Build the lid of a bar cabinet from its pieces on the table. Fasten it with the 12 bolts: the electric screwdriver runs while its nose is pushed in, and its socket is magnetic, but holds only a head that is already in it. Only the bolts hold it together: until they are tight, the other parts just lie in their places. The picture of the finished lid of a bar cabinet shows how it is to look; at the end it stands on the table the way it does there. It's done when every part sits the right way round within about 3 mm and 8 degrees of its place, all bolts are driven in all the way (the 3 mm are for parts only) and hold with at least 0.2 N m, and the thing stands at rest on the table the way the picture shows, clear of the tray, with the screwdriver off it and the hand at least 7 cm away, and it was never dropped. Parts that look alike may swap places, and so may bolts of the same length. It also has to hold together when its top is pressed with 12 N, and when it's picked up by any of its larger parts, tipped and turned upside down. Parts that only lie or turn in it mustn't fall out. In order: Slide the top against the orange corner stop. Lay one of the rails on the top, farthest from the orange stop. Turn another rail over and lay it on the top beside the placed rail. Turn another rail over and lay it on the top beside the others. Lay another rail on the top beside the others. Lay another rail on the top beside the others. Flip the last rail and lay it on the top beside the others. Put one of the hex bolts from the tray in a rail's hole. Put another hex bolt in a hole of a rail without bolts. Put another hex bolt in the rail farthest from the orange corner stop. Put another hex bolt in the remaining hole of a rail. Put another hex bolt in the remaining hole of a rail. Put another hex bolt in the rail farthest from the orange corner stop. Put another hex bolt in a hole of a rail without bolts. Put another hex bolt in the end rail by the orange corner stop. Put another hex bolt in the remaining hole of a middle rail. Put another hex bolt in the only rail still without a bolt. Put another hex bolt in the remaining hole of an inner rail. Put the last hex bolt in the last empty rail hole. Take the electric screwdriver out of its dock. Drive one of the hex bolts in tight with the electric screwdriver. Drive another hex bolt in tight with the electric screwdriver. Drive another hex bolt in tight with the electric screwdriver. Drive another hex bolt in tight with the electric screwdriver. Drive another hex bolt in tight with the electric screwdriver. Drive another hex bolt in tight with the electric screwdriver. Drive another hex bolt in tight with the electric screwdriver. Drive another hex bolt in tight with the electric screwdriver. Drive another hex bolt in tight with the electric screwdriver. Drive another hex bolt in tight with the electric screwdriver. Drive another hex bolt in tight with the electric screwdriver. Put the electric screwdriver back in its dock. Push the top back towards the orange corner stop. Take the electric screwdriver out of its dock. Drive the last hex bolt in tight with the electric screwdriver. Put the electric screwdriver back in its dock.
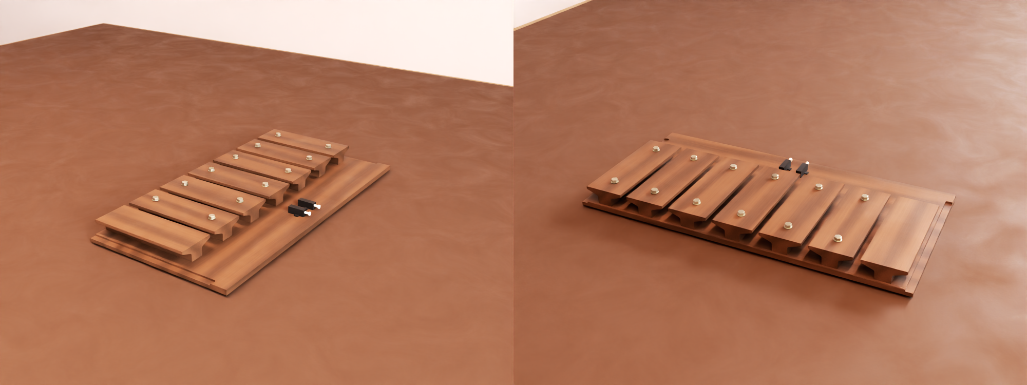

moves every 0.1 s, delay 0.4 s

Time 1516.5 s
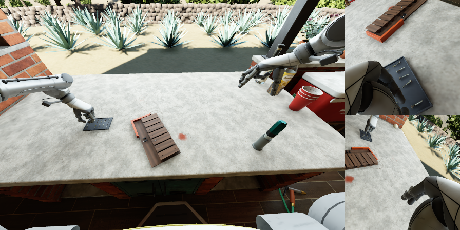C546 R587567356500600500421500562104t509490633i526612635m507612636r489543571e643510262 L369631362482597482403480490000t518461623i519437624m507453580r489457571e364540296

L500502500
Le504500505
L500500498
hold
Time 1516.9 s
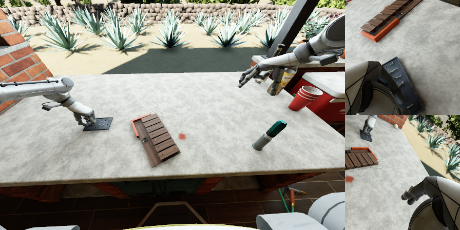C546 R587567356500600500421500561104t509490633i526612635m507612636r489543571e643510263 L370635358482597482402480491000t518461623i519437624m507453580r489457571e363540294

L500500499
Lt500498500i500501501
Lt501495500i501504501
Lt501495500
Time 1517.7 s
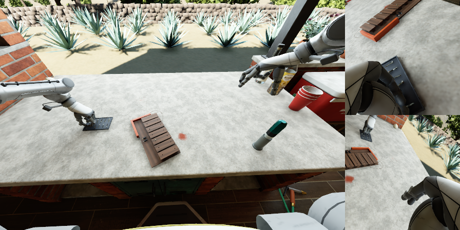C546 R587566356500600500421500562104t509490633i526612635m507612636r489543571e643509263 L370635358482597482402480491000t518458623i520440624m507453580r489457571e363540294

Lm500500496r500500497
Lm500500497r500500497
Lm500500497
Lm500500497r500499498
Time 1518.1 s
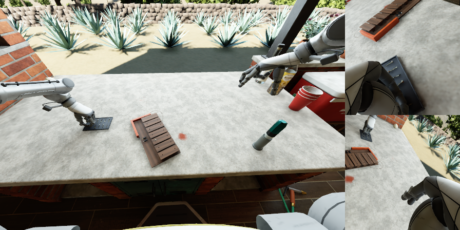C546 R587566356500600500421500562104t509490633i526612635m507612636r489543571e643509263 L370635358482597482402480491000t519455622i520443623m507453578r489457570e363540294

Lr500499498
hold
hold
Lt500496499
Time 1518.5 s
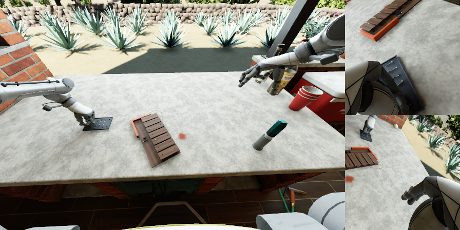C546 R587566356500600500421500561104t509490633i526612635m507612636r489543571e643509263 L370635358482597482402480491000t519455622i520443623m507452574r489456566e363540294

hold
hold
hold
hold
hold
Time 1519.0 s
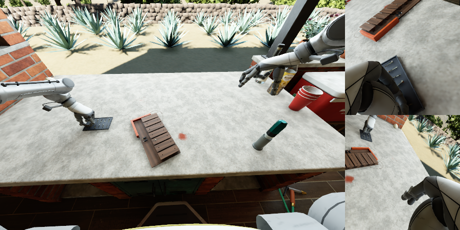C546 R587566356500600500421500562104t509490633i526612635m507612636r489543571e643509262 L370635358482597482402480491000t519455622i520443623m507453573r489456564e363540294

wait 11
Lt500496498
Lt500496498i500502499
Lt500496498
Lt500496498
Lt500496498
Lt500496498
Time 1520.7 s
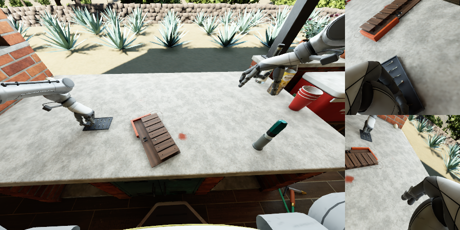C546 R587566356500600500421500562104t509490633i526612635m507612636r489543571e643509263 L370635358482597482402480491000t519455622i520443623m507453573r489456564e363540294

Lt500496499
hold
hold
Lt500496498
Lt500496498
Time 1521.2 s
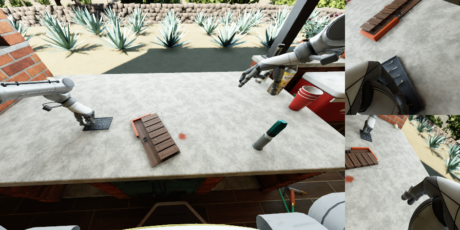C546 R587566356500600500421500562104t509490633i526612635m507612636r489543571e643509263 L370635358482597482402480491000t519455622i520443623m507453573r489456564e363540294

Lt500496498
Lt500496498
Lt500496498
Lt500496498
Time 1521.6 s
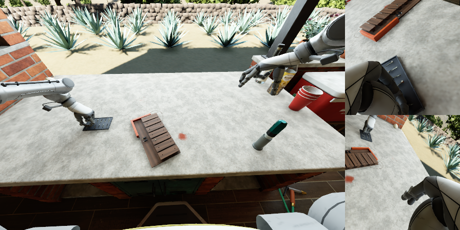C546 R587566356500600500421500562104t509490633i526612635m507612636r489543571e643509263 L370635358482597482402480491000t519455622i519443623m507453573r489456564e363540294

Lt500496498
Lt500496498
Lt500496498
Lt500496499
hold
Lt500496498
Lt500496498
Lt500496498
Lt500496498
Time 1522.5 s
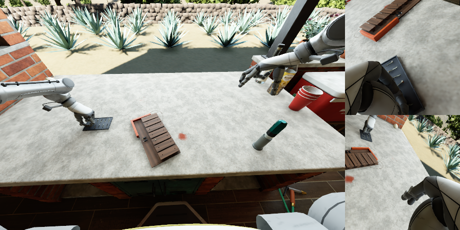C546 R587566356500600500421500562104t509490633i526612635m507612636r489543571e643509263 L370635358482597482402480491000t519455622i520443623m507453573r489456564e363540294

Lt500496498
Lt500496498
Lt500496498
Lt500496498
Lt500496499i500502500
Lt500496499
Lt500496498
Lt500496498
Lt500496498
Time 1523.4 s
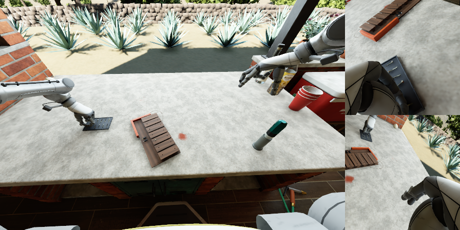C546 R587566356500600500421500562104t509490633i526612635m507612636r489543571e643509263 L370635358482597482402480491000t519455622i520443623m507453573r489456564e363540294

Lt500496498
Lt500496498
Lt500496498
Lt500496498
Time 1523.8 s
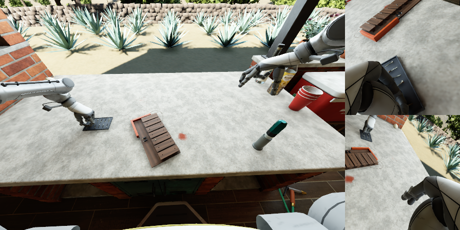C546 R587566356500600500421500562104t509490633i526612635m507612636r489543571e643509263 L370635358482597482402480491000t519455622i519443624m507453573r489456564e363540294

Lt500496498
Lt500496498
Lt500496498
Lt500496498
Lt500496498
Lt500496498
Lt500496498
Lt500496498
Lt500496498
Lt500496498
Lt500496498
Lt500496498
Lt500496498
Lt500496498
Lt500496498
Lt500496498
Lt500496498
Lt500496498
Lt500496498
Lt500496498
Lt500496498
Lt500496498
Lt500496498
Lt500496498
Lt500496498
Lt500496498
Lt500496498
Lt500496498
Lt500496498
Lt500496498
Lt500496498
Lt500496498
Lt500496498
Lt500496498
Lt500496498
Lt500496498
Lt500496498
Lt499496498
Lt499496498
Lt499496498
Lt499496498
Lt499496498
Lt499496498
Lt499496498
Lt499496498
Lt499496498
Lt499496498
Lt499496498
Lt499496498
Lt499496498
Lt499496498
Lt499496498
Lt499496498
Lt499496498
Lt499496498
Lt499496498
Lt499496498
Lt499496498
Lt499496498
Lt499496498
Lt499496498
Lt499496498
Lt499496498
L500496499t499497498
L500491499t499497499m500500501r500500501
L504483499499500501500t499498499
L509477497497499503500t499498499i500502499m500500502
L518477494493498507500t499498499r500500501
L527481492490497510500t499498499
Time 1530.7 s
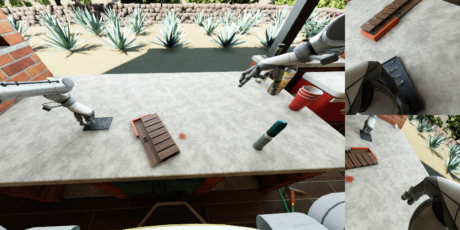C546 R587566356500600500421500562104t509490633i526612635m507612636r489543571e643509262 L370635358482597482402480491000t519455622i519443624m507453573r489456564e363539294

L532484491489496513500t499498500i500501499r500500501e516481516
L534486490488496514500t499498500m499500501r500500501
L536486489489495515500t499498499
L537487489490495515500t499499499
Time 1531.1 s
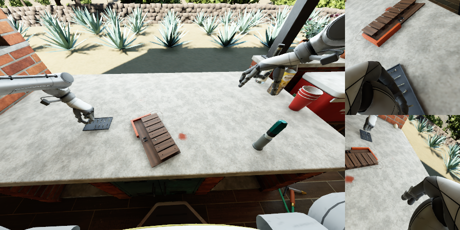C546 R587566356500600500421500562104t509490633i526612635m507612636r489543571e643509262 L373628357479595478403476491000t519455622i519443624m507453574r489456565e363534293

L535488489492495516500t499499499m500500501e525484520
L534490489494495517500t499499499
L534491490497496518500t499499499r500500501
L534493489500496518500t499499500
